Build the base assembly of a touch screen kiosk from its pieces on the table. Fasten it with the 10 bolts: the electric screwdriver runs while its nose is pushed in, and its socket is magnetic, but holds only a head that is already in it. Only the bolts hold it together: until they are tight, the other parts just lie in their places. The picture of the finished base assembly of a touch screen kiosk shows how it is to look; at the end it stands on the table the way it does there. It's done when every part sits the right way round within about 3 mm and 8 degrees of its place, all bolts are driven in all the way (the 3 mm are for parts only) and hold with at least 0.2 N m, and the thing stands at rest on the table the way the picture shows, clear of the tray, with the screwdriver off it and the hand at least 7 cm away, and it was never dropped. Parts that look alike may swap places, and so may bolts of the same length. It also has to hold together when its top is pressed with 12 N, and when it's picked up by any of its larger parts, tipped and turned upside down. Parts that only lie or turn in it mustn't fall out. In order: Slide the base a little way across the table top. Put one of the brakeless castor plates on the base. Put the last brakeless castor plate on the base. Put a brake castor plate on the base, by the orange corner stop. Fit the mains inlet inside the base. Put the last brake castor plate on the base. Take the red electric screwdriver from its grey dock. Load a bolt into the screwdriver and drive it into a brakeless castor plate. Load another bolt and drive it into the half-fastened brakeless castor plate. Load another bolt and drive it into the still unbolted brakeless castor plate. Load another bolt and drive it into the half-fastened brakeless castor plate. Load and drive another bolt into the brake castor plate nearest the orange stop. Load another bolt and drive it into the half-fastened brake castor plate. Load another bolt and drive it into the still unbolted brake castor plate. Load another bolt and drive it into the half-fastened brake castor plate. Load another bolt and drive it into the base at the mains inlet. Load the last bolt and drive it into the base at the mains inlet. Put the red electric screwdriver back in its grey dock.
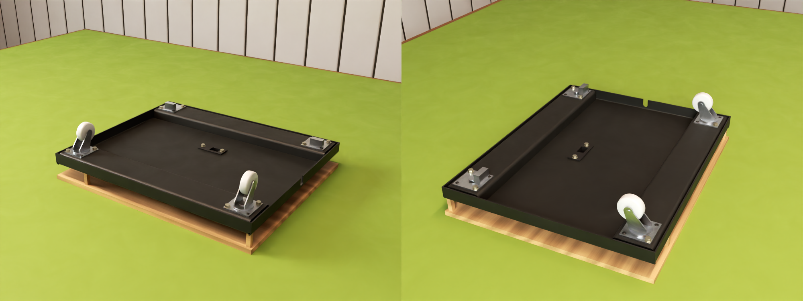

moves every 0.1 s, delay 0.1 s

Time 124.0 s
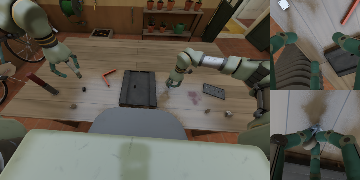C558 R565634347500600500471500404012t500485646i509505643m486509645e615558301 L420583330501600500507500600070t500543647i537479646m463479646e367538286

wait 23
R498498501500499500500
R494496506500496500500
R485493514500490500500
R475488524500483500500
R467484533500478500500t500506498
R461482538500474500500
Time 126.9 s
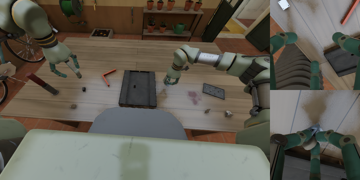C558 R559632352500600500483500402012t500485646i509505643m486509645e611557305 L420583330501600500507500600070t500543647i537479646m463479646e367538286

R458482541500472500500m504493497
R457484541500471500500
R458486541500471501500
R460490538500472501500
R466495533501476501500
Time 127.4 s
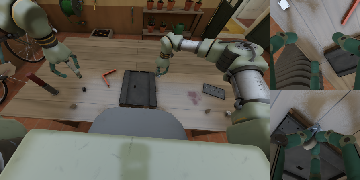C558 R542625369500600499522499403012t500485646i509505643m486509645e591552317 L421583329501600500507500600070t500543647i537479646m463479646e367538285

R475502524501482500500
R485507515501489500500
R494509507
R499507502
hold
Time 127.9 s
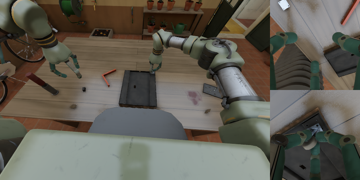C558 R534627377500600499542499409012t500485646i509505643m486508645e575553322 L421583329501600500507500600070t500543647i537479646m463479646e367538285

R501501499t500506497
hold
hold
hold
hold
hold
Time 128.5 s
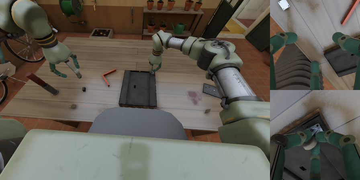C558 R534628378500600499542499409011t500485646i509505643m486509645e574554323 L421583329501600500507500600070t500543647i537479646m463479646e367538285

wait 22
R501498498500499500500
R501501498501498500500
R500504499502497500500
R500508499
R500509499502497501500
R501508499
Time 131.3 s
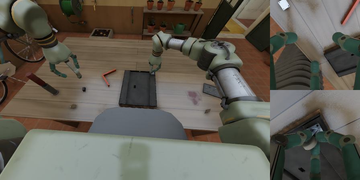C558 R533630378500600501544500410011t500485646i509505643m486509645e575555322 L421583329501600500507500600070t500543647i537479646m463479646e367538285

R502505499
R501503499501500500500
R501501499
R500501498m504493498
R500501497
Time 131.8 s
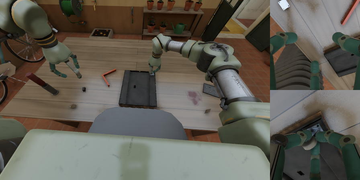C558 R533632378500600502546502411011t500485646i509505643m486508645e575556322 L421583329501600500507500600070t500543647i537479646m463479646e367538286

R501501497
hold
R502501497
R502500497
hold
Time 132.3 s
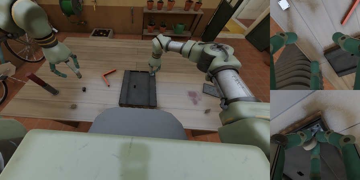C558 R534633378500600502545502411011t500485646i509505643m486509646e575557322 L421583330501600500507500600070t500543647i537479646m463479646e367538286

R501500498m504493497
hold
R501501499t500504498m503495498
Rt500502499m501498499
Rt500499500i501500500m499500500
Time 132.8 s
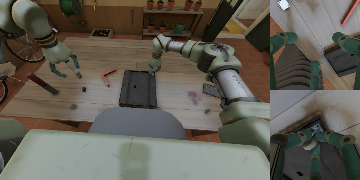C558 R534633378500600502545502411011t500485646i509505643m486509646e576557322 L421583329501600500507500600070t500543647i537479646m463479646e367538286

Rt500498500i502501500m498501500
R500500498t500496500i503502500m497501500
Ri503502500
hold
Rt500498501i504502502
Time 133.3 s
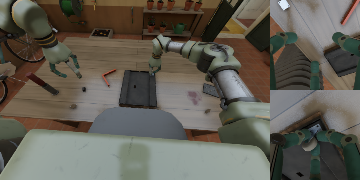C558 R534633378500600502545502411018t500482646i511507643m483510646e575557322 L421583329501600500507500600070t500543647i537479646m463479646e367538285

Rt500497501i507504503m498501501
R501496498t500497501m498501501
R501493498t500497500i505503502m498501501
R500487498
R500481498i502501501
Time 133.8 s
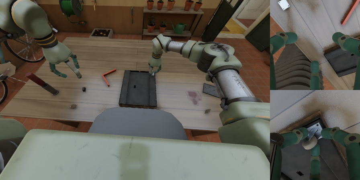C558 R534632377500600502545502411028t500478647i518511646m481511647e576556322 L421583329501600500507500600070t500543647i537479646m463479646e367538285

R500478498m499500500
R501479498
R502485498
R502491499
hold
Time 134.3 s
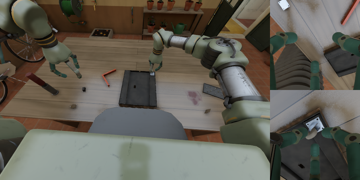C558 R534625377500600502545502411030t500477646i519511647m480511647e577551322 L421583329501600500507500600070t500543647i537479646m463479646e367538285

hold
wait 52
R501497498
R501494499
R501490499
R501488499
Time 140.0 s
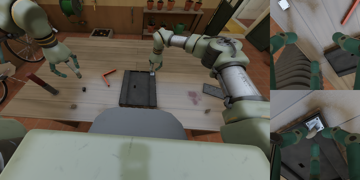C558 R534624377500600502545502411030t500477646i519511647m480511647e577551322 L421583329501600500507500600070t500543647i537479646m463479646e367538285

R501488498
R501491498
hold
hold
hold
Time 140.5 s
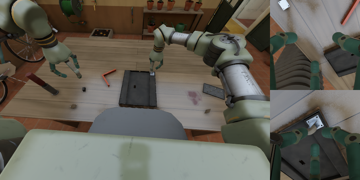C558 R534621377500600502545502411030t500477646i519511647m480511647e577549322 L421583329501600500507500600070t500543647i537479646m463479646e367538285

hold
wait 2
B500495500
B500487500
B501477500
B501468500
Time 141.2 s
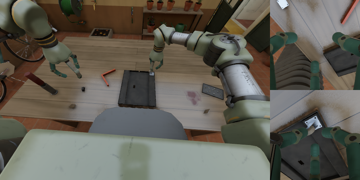C558 R535621377501600502545502411030t500477646i519511647m480511647e578549322 L421584329501600500507500600070t500543647i537479646m463479646e368538286

B501458500
B501450500
B501443500
B501438500
B501433500
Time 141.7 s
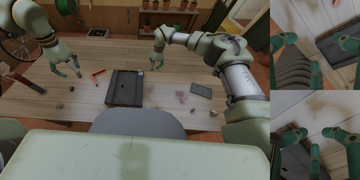C558 R534621377500600502545502411030t500477646i519511647m480511647e575549322 L421583329501600500507500600070t500543647i537479646m463479646e365538286

B501430500
B502428501
B502427501
R500499499 B501427500
B501429500
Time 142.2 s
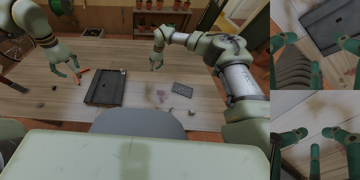C558 R534621377500600502545502411030t500477646i519511647m480511647e574549322 L421583329501600500507500600070t500543647i537479646m463479646e364538286

B501433500
B501437500
B501443500
B502450500
B501459500
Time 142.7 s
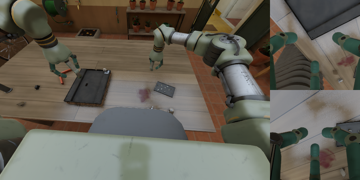C558 R533621378500600502545502411030t500477646i519511647m480511647e574549322 L420583329501600500507500600070t500543647i537479646m463479646e364538286

B501467500
B500477500
B500486500
hold
hold
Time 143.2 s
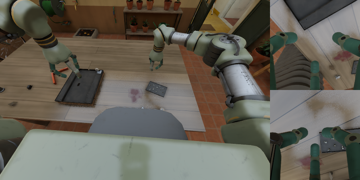C558 R533621377500600502545502411030t500477646i519511647m480511647e576549322 L420583329501600500507500600070t500543647i537479646m463479646e366538285

hold
hold
hold
hold
hold
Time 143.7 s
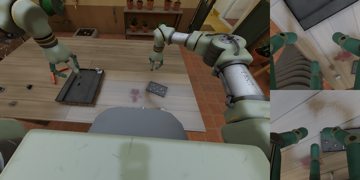C558 R534621377500600502545502411030t500477646i519511647m480511647e577549322 L421583329501600500507500600070t500543647i537479646m463479646e367538285

hold
hold
hold
hold
hold
hold
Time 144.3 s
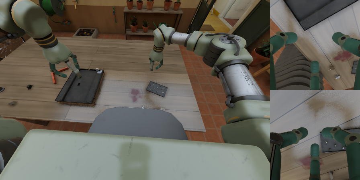C558 R534621377500600502545502411030t500477646i519511647m480511647e577549322 L421583329501600500507500600070t500543647i537479646m463479646e367538285

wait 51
R501499497i501500500
R502501491500502500500
R503503483500503500500t500498500i502501500m498501500
R505505469500506500500
R507506457500509500500t500497500i503502500m497502500
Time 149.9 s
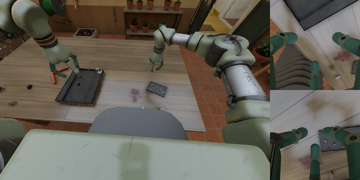C558 R534622374500600502544502410032t500476646i521512647m480512647e579549321 L421583329501600500507500600070t500543647i537479646m463479646e367538285

R508507447500511500500
R510507443499512500500t500497500i503502500m497502500
R511509442499513501500
R512511442499513501500t500497500i503502500m497502500
R512512441499513500500i502501500m498501500
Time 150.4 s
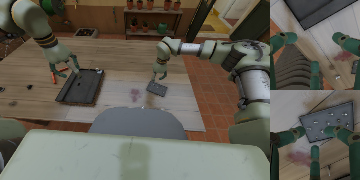C558 R538625354500600502528502404040t500472647i524514647m476514647e594550316 L421583329501600500507500600070t500543647i537479646m463479646e367538286

R512512441499512500500t500497500i502501500m497501500
R511511441499512500500m498501500
R510510441499513500500t500498500i502501500
R510510442499513500500
R510509443499513500500
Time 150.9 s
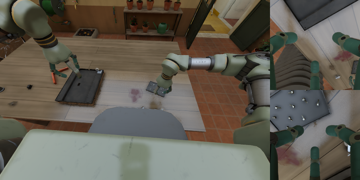C558 R542630330501600501511501401046t500469647i527515647m473515647e606555309 L420583330501600500507500600070t500543647i537479646m463479646e367538286

R509510445499512500500
R507510449499511500500
R505509459499509500500
R504506470499507500500
hold
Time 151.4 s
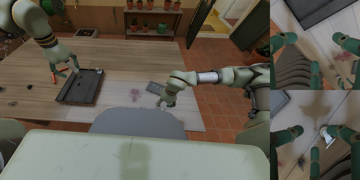C558 R545635309501600500495500400047t500468647i528516647m473515647e613562302 L420583330501600500507500600070t500543647i537479646m463479646e367538286

R501500492
R501499497
hold
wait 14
R501502499
R501506499
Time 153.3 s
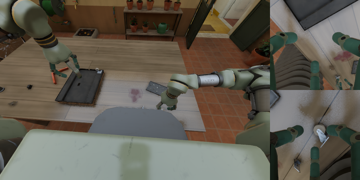C558 R545635307501600500492500400047t500468647i528516647m473515647e614563301 L421583330501600500507500600070t500543647i537479646m463479646e367538286

R502513499
R502518500500499501500
R501520500
R501519500
R500514499
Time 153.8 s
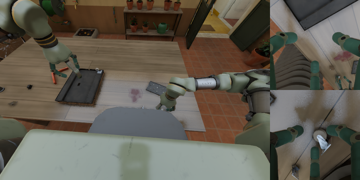C558 R546641307500600499493499400047t500468647i528516647m473515647e614567300 L421583330501600500507500600070t500543647i537479646m463479646e367538286

R500509499
R500504499
hold
hold
Rt500501500i498499500m502499500
Rt500505500i495497500m505498500
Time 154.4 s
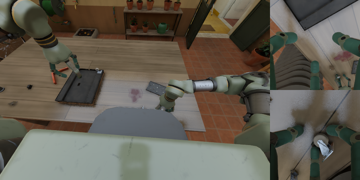C558 R546645307500600500493500400047t500468647i528516647m473515647e614569300 L421583330501600500507500600070t500543647i537479646m463479646e367538286

hold
Rt500501500i498499499m502499499
Rt500504499i494496498m506496498
Rt500504499i493496498m506496498
Rt500505499
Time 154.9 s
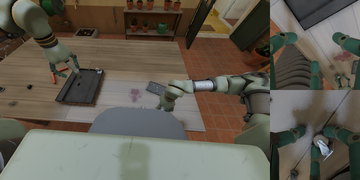C558 R546645307500600500493500400035t500474646i522512646m479512646e614569300 L421583330501600500507500600070t500543647i537479646m463479646e367538286

Rm504498499
hold
hold
Rm504499499
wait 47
R500499498
R501497498
R501495498
R501487498
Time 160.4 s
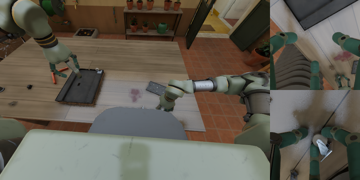C558 R546645307500600500493500400029t500477645i520510646m480510646e614569300 L421583330501600500507500600070t500543647i537479646m463479646e367538286

R500480499
R500476500
R500477500
R500483500
R500490499
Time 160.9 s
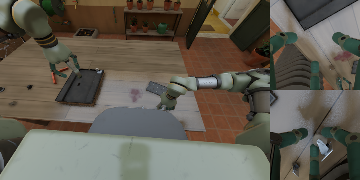C558 R546638307500600500493500400029t500477645i520510646m480510646e614565300 L421583330501600500507500600070t500543647i537479646m463479646e367538286

hold
hold
hold
hold
R501499499
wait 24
R497497500499496501500
R492496501497490503500
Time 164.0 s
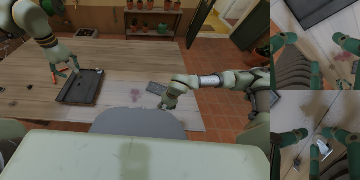C558 R546636307500600500493500400029t500477645i520510646m480510646e615564300 L421583330501600500507500600070t500543647i537479646m463479646e367538286

R483493502494480506500
R473491503491469510500
R465489502490461513500
R461488502489456517500
R460487502490455519500
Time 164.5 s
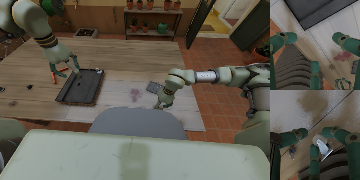C558 R538633307493599489524491403029t500477645i520510646m480510646e611562304 L420583330501600500507500600070t500543647i537479646m463479646e367538286

R461487503491455522500
R460487503493456524500
R460488504494456526500
R459490503496457529500
R459493501497458531500
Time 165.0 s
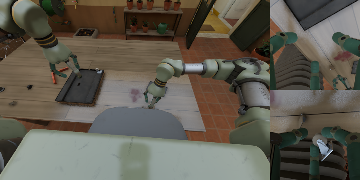C558 R521628308478592467579497439029t500477645i520510646m480510646e601563311 L421583330501600500507500600070t500543647i537479646m463479646e367538286

R459497500498460533500
R460500500500461534500
R460503501501463536500
R459504502502465538500
R459506503503467540500
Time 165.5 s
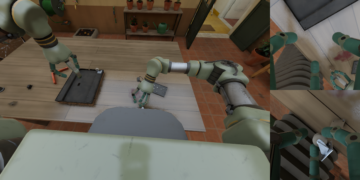C558 R504627308464576446593537490029t500477645i520510646m480510646e590570315 L421583330501600500507500600070t500543647i537479646m463479646e367538286

R460507503504469541500
R460509503505471542500
R460511502506474543500
R464513501506478539500
R471515501506483532500
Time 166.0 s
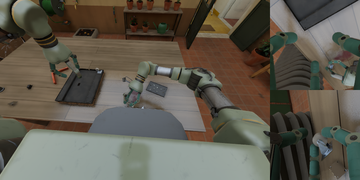C558 R485631310452552429547583529029t500477645i520510646m480510646e570586315 L421583330501600500507500600070t500543647i537479646m463479646e367538286

R482516501504489522500
R491516500
R497513499501498505500
R500508499
R501504499i497500499m503500499
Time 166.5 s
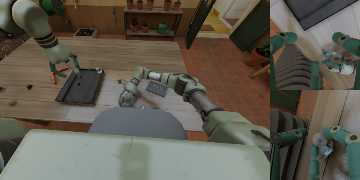C558 R478637310450542424521591537029t500477645i520510646m480510646e562591314 L421583330501600500507500600070t500543647i537479646m463479646e368538286

Rt500498501i500501500m500501500
R501500499t500494501i505504500m495504500
R502499499t500493501i505504501m495504501
Ri505504501m495504501
R502498499t500498500i502502500
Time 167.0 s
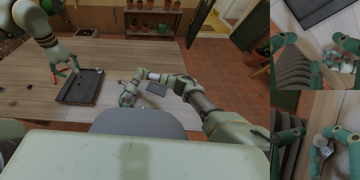C558 R478638310450542425521591537038t500472646i523513646m477513646e561591314 L421583330501600500507500600070t500543647i537479646m463479646e368538286

R503497502t500498500i502502500m498502500
R504495505
R507493510
R510491514
R511490515
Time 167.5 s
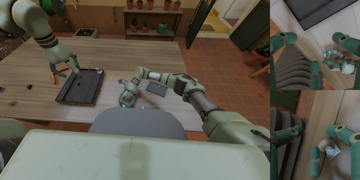C558 R479637312450542425521590537045t500469647i526516647m474516647e562590314 L421583330501600500507500600070t500543647i537479646m463479646e368538286

R510491512
R507493507
hold
hold
hold
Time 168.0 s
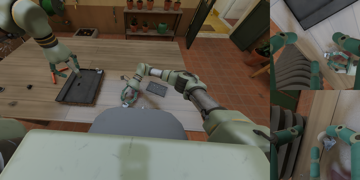C558 R482635317450543425521590537046t500469647i526516647m473516647e562587316 L421583330501600500507500600070t500543647i537479646m463479646e368538286

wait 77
Lt500499500i499500500
R506496499501500500500 L505502498500504500500
R512491499503500499500 L510506496500509500500t500498500i499501500m501501500
R523484499506500496500 L522516493500520500500t500496499i496503499m505503499
R535477498509500494500 L533525490500531500500t500488497i485509496m515509496
R546473498511500492500 L543532486500540500500t500481494i476514492m524514492
